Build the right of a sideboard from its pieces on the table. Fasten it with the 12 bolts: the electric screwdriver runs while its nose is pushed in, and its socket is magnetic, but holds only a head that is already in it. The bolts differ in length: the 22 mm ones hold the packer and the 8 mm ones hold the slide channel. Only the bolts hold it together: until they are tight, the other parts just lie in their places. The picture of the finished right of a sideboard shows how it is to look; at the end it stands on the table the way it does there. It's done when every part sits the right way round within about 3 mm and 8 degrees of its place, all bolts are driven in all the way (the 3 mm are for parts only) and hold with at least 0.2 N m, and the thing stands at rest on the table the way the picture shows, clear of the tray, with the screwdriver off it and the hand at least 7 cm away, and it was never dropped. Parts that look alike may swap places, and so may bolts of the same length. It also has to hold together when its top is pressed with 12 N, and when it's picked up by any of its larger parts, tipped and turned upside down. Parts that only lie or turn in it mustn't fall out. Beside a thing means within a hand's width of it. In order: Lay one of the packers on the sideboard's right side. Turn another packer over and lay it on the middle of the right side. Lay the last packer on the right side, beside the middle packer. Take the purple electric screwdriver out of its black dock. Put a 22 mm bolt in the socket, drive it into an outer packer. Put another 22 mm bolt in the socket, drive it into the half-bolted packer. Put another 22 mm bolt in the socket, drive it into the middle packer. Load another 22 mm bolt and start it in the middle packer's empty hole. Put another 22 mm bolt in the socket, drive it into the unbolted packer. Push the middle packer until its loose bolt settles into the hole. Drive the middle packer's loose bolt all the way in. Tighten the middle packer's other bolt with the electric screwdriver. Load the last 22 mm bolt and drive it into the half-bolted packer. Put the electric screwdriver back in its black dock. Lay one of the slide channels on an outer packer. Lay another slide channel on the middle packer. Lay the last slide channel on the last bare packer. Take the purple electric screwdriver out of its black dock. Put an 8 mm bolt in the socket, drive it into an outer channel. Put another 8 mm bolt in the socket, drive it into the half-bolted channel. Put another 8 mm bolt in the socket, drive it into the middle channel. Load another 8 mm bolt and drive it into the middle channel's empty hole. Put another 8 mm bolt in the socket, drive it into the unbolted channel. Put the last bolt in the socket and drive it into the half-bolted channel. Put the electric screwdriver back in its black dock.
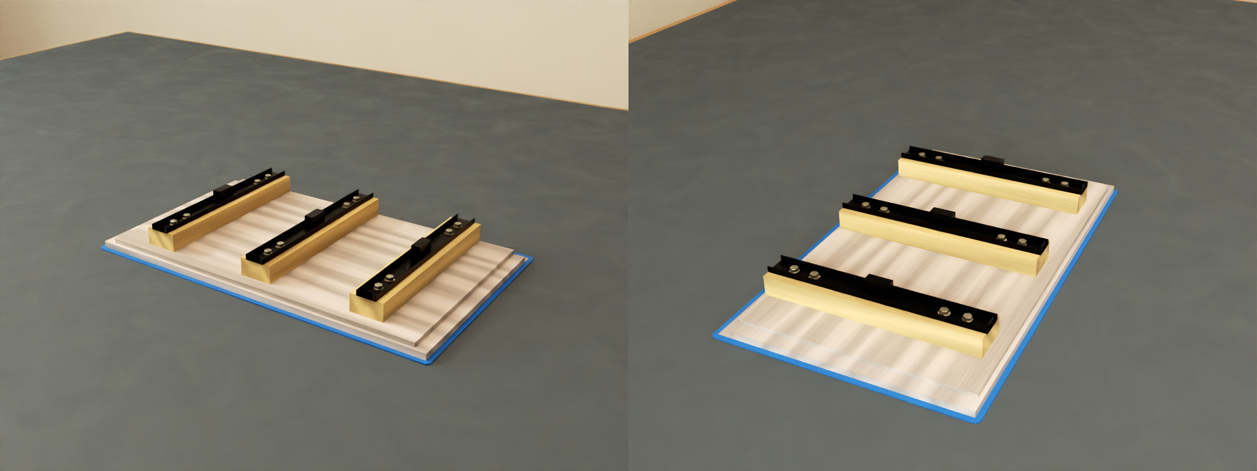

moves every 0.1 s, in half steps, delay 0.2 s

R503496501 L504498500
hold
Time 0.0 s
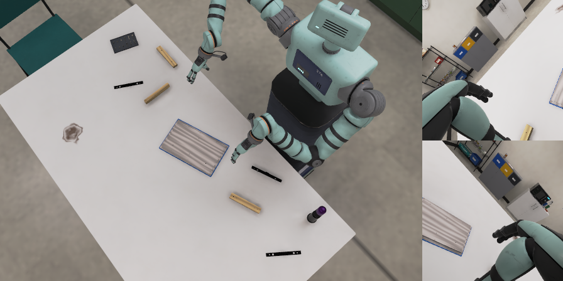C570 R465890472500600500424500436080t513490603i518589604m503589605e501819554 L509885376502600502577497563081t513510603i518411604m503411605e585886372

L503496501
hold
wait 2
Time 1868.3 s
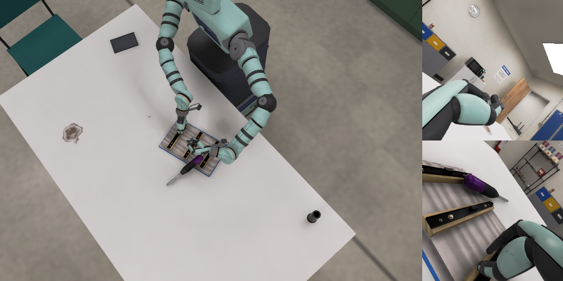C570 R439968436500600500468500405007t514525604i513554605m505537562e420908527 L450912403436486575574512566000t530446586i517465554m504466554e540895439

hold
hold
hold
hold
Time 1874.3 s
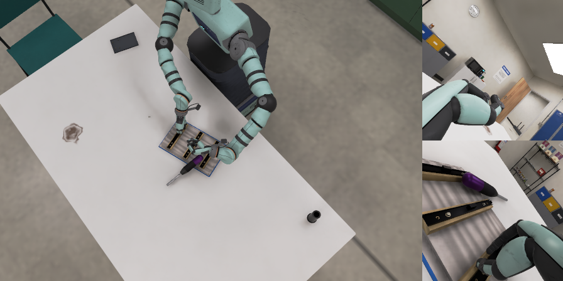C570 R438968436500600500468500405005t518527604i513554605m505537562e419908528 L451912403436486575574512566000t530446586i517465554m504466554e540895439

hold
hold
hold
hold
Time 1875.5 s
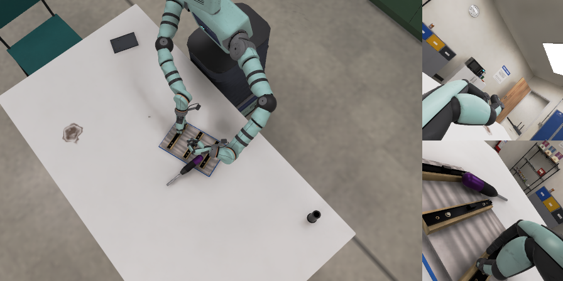C570 R437968436500600500468500405005t518527604i513554605m505537562e419908528 L451912403436486575574512566000t530446586i517465554m504466554e540895439

hold
hold
hold
hold
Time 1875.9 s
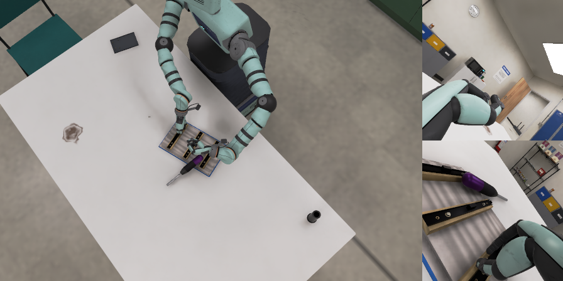C570 R437968436500600500468500405005t518527604i513554605m505537562e419908528 L451912403436486575574512566000t530446586i517465554m504466554e540895439

hold
hold
hold
hold
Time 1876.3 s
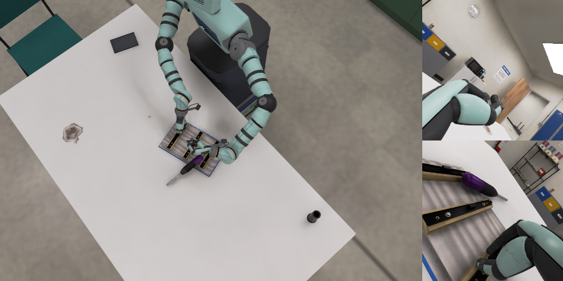C570 R437968436500600500468500405005t518527604i513554605m505537562e419908528 L451912403436486575574512566000t530446586i517465554m504466554e540895439

hold
hold
hold
hold
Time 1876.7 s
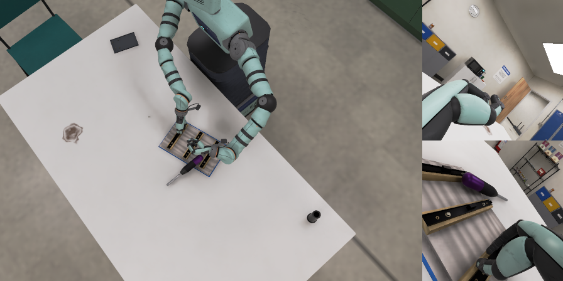C570 R437968436500600500468500405005t518527604i513554605m505537562e419908528 L451912403436486575574512566000t530446586i517465554m504466554e540895439

hold
hold
hold
hold
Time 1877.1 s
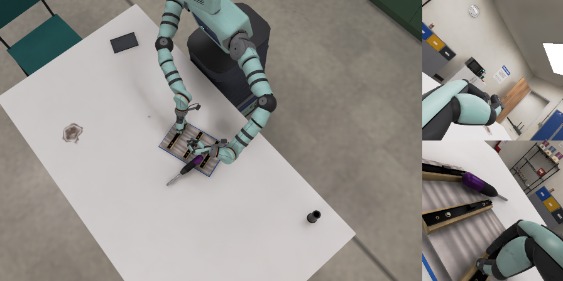C570 R437968436500600500468500405005t518527604i513554605m505537562e419908528 L451912403436486575574512566000t530446586i517465554m504466554e540895439

hold
hold
hold
hold
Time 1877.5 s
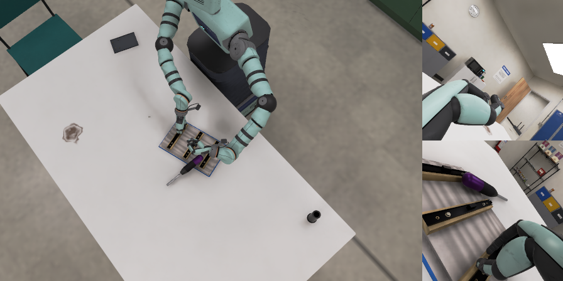C570 R437968436500600500468500405005t518527604i513554605m505537562e419908528 L451912403436486575574512566000t530446586i517465554m504466554e540895439

hold
hold
hold
hold
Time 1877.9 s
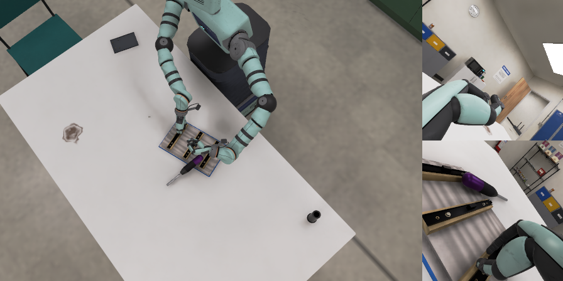C570 R437968436500600500468500405005t518527604i513554605m505537562e419908528 L451912403436486575574512566000t530446586i517465554m504466554e540895439

hold
hold
hold
hold
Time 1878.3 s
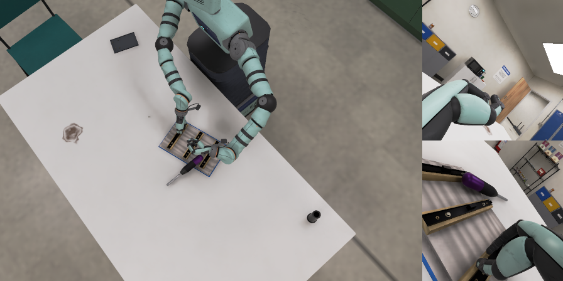C570 R437968436500600500468500405005t518527604i513554605m505537562e419908528 L451912403436486575574512566000t530446586i517465554m504466554e540895439

hold
hold
hold
hold
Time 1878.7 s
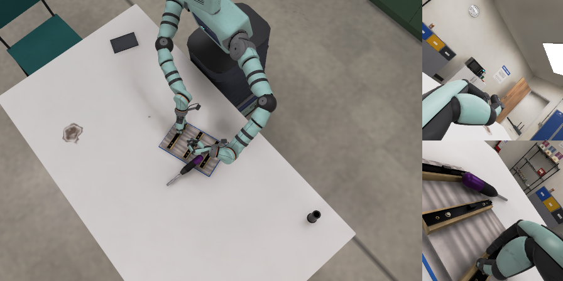C570 R437968436500600500468500405005t518527604i513554605m505537562e419908528 L451912403436486575574512566000t530446586i517465554m504466554e540895439

hold
hold
hold
hold
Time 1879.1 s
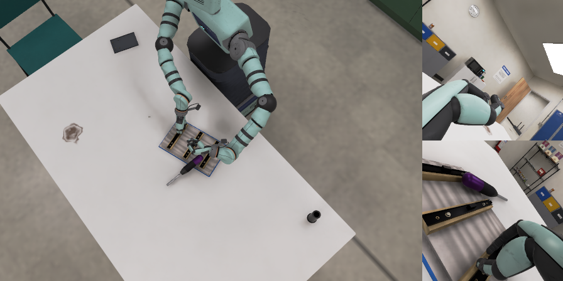C570 R437968436500600500468500405005t518527604i513554605m505537562e419908528 L451912403436486575574512566000t530446586i517465554m504466554e540895439

hold
hold
hold
hold
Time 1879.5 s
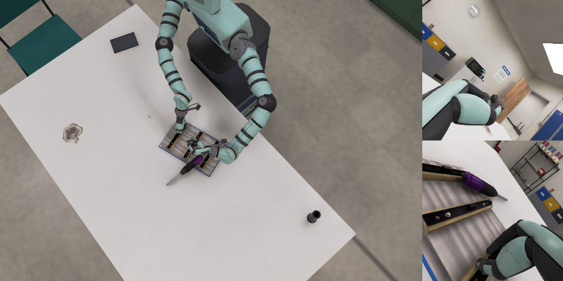C570 R437968436500600500468500405005t518527604i513554605m505537562e419908528 L451912403436486575574512566000t530446586i517465554m504466554e540895439

hold
hold
hold
hold
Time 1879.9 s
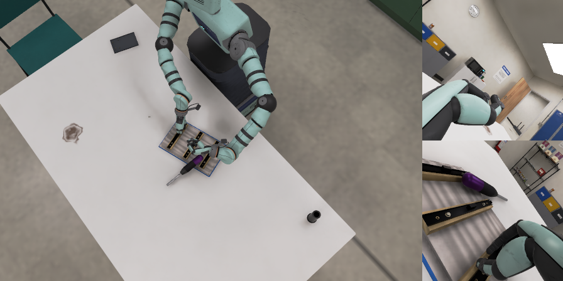C570 R437968436500600500468500405005t518527604i513554605m505537562e419908528 L451912403436486575574512566000t530446586i517465554m504466554e540895439

hold
hold
hold
hold
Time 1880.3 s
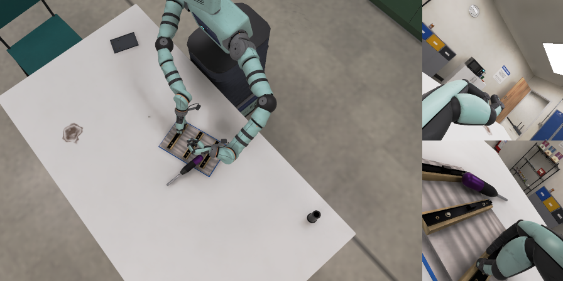C570 R437968436500600500468500405005t518527604i513554605m505537562e419908528 L451912403436486575574512566000t530446586i517465554m504466554e540895439

hold
hold
hold
hold
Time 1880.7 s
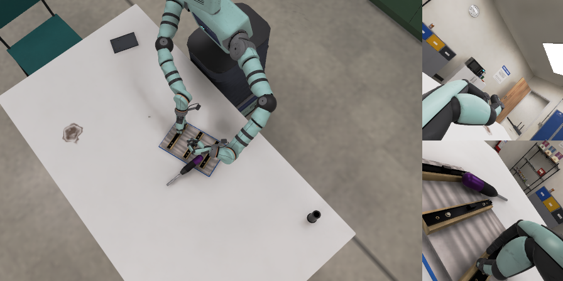C570 R437968436500600500468500405005t518527604i513554605m505537562e419908528 L451912403436486575574512566000t530446586i517465554m504466554e540895439

hold
hold
hold
hold
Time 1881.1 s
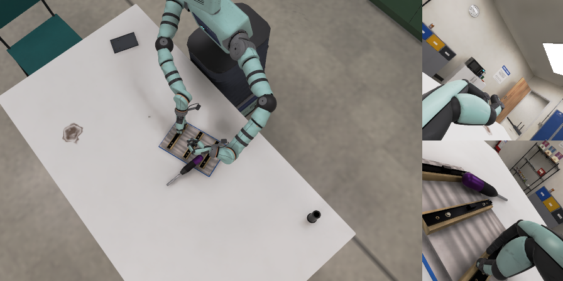C570 R437968436500600500468500405005t518527604i513554605m505537562e419908528 L451912403436486575574512566000t530446586i517465554m504466554e540895439

hold
hold
hold
hold
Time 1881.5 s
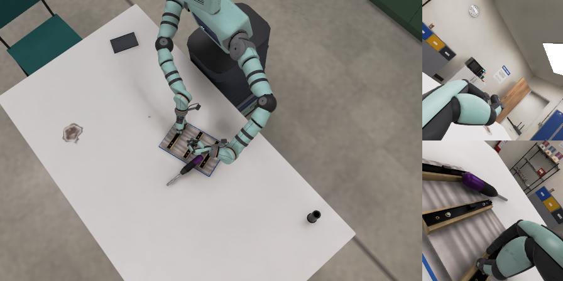C570 R437968436500600500468500405005t518527604i513554605m505537562e419908528 L451912403436486575574512566000t530446586i517465554m504466554e540895439

hold
hold
hold
hold
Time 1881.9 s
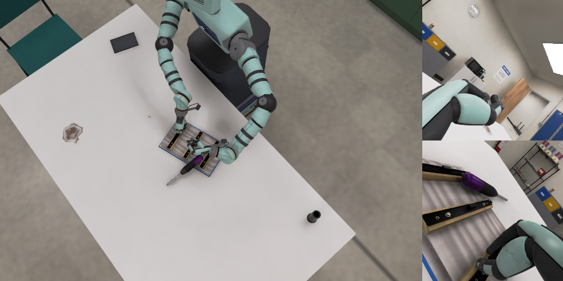C570 R437968436500600500468500405005t518527604i513554605m505537562e419908528 L451912403436486575574512566000t530446586i517465554m504466554e540895439

hold
hold
hold
hold
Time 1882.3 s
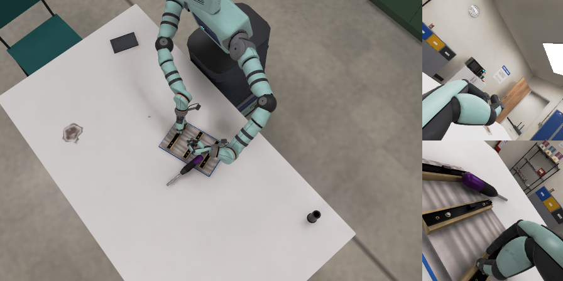C570 R437968436500600500468500405005t518527604i513554605m505537562e419908528 L451912403436486575574512566000t530446586i517465554m504466554e540895439

hold
hold
hold
hold
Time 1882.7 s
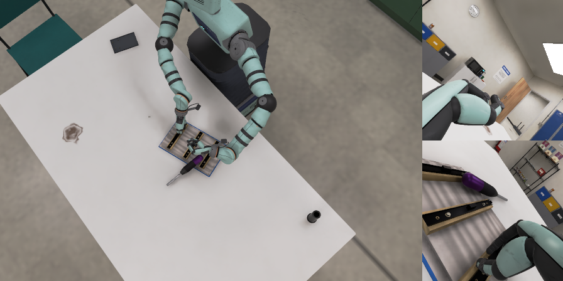C570 R437968436500600500468500405005t518527604i513554605m505537562e419908528 L451912403436486575574512566000t530446586i517465554m504466554e540895439

hold
hold
hold
hold
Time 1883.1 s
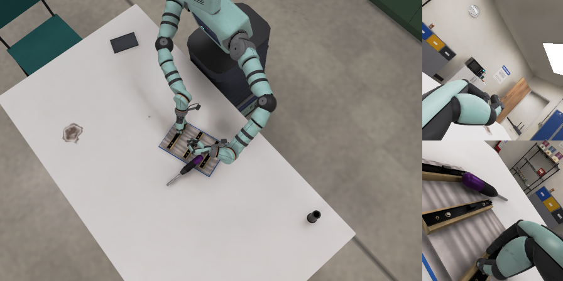C570 R437968436500600500468500405005t518527604i513554605m505537562e419908528 L451912403436486575574512566000t530446586i517465554m504466554e540895439

hold
hold
hold
hold
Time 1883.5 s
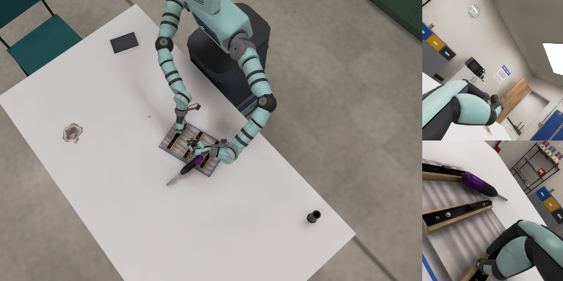C570 R437968436500600500468500405005t518527604i513554605m505537562e419908528 L451912403436486575574512566000t530446586i517465554m504466554e540895439

R500500504
R502500503
R505500502498498501500
R505500502
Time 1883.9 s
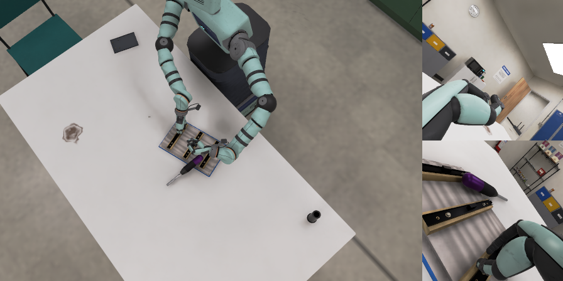C570 R438968436500600500468500405005t517527604i513554605m505537562e419908527 L450912403436486575574512566000t530446586i517465554m504466554e540895439

R503500501
hold
hold
hold
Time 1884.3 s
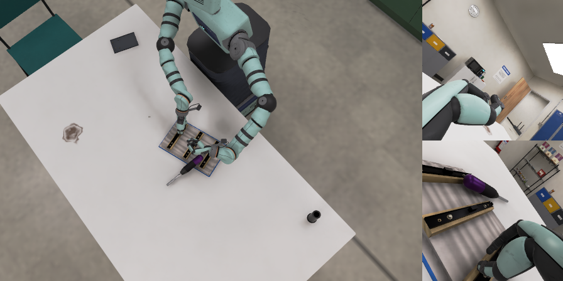C570 R438968436500600500469500405007t514525604i513554605m505537562e420908527 L450912403436486575574512566000t530446586i517465554m504466554e540895439

hold
hold
R500500504
hold
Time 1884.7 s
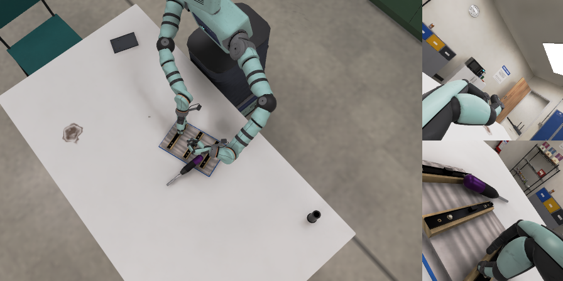C570 R439968436500600500469500405007t514525604i513554605m505537562e420908527 L450912403436486575574512566000t530446586i517465554m504466554e540895439

Rt499500500
hold
hold
hold
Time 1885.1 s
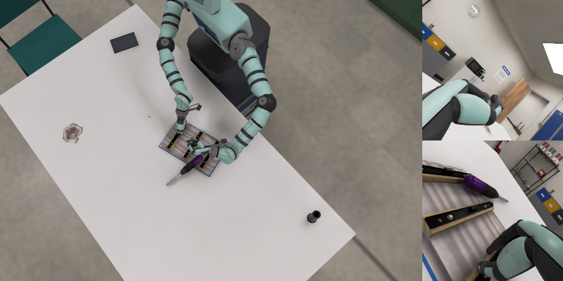C570 R439968436500600500469500405007t514525604i513554605m505537562e420908527 L450912403436486575574512566000t530446586i517465554m504466554e540895439

hold
hold
hold
hold
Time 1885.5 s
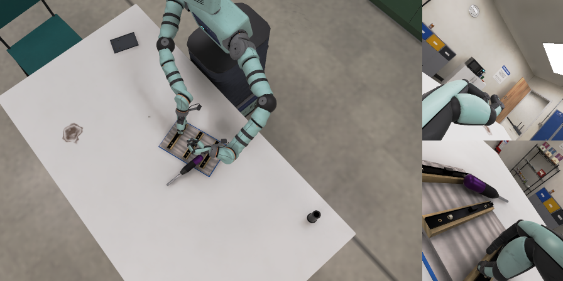C570 R439968436500600500469500405007t514525604i513554605m505537562e420908527 L450912403436486575574512566000t530446586i517465554m504466554e540895439

hold
hold
hold
hold
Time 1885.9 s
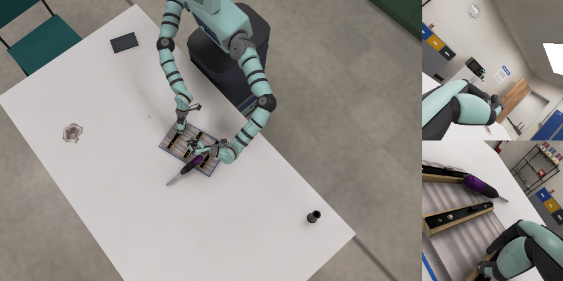C570 R439968436500600500469500405007t514525604i513554605m505537562e420908527 L450912403436486575574512566000t530446586i517465554m504466554e540895439

hold
hold
hold
hold
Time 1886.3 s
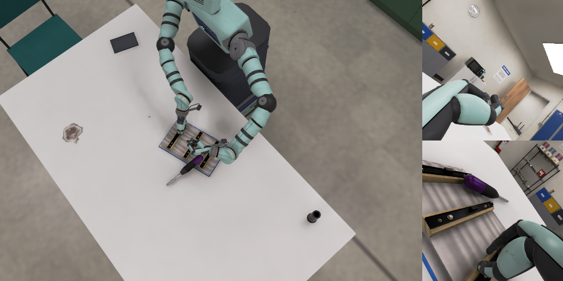C570 R439968436500600500469500405007t514525604i513554605m505537562e420908527 L450912403436486575574512566000t530446586i517465554m504466554e540895439

hold
hold
hold
hold
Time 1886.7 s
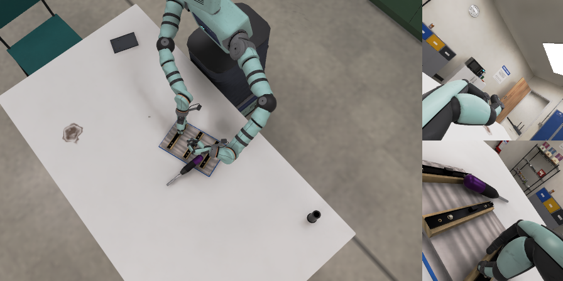C570 R439968436500600500469500405007t514525604i513554605m505537562e420908527 L450912403436486575574512566000t530446586i517465554m504466554e540895439

hold
hold
hold
hold
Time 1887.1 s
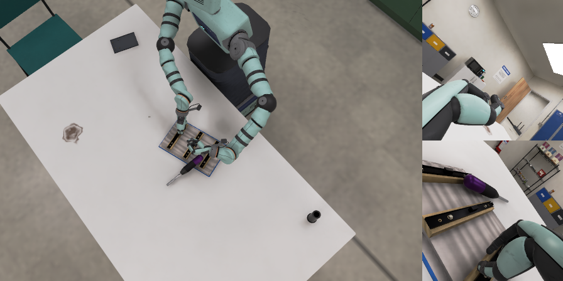C570 R439968436500600500469500405007t514525604i513554605m505537562e420908527 L450912403436486575574512566000t530446586i517465554m504466554e540895439

hold
hold
hold
hold
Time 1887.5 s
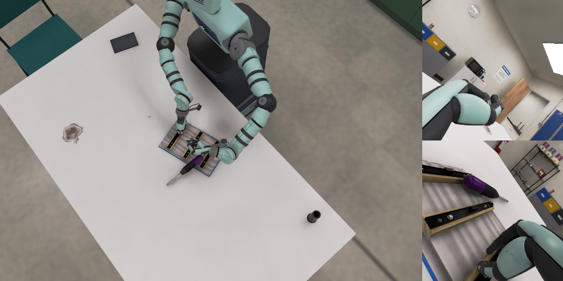C570 R439968436500600500469500405007t514525604i513554605m505537562e420908527 L450912403436486575574512566000t530446586i517465554m504466554e540895439

hold
hold
hold
hold
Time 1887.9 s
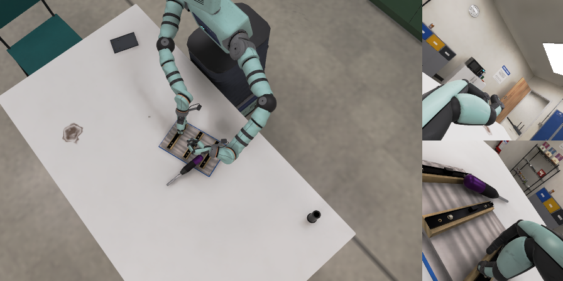C570 R439968436500600500469500405007t514525604i513554605m505537562e420908527 L450912403436486575574512566000t530446586i517465554m504466554e540895439

hold
hold
hold
hold
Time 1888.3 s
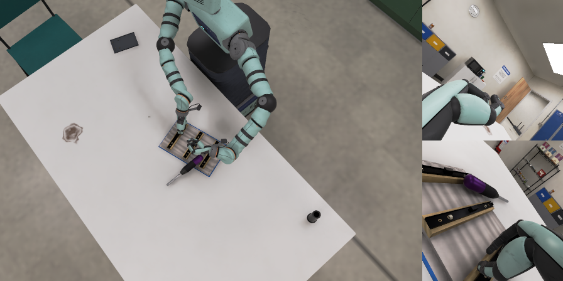C570 R439968436500600500469500405007t514525604i513554605m505537562e420908527 L450912403436486575574512566000t530446586i517465554m504466554e540895439

hold
hold
hold
hold
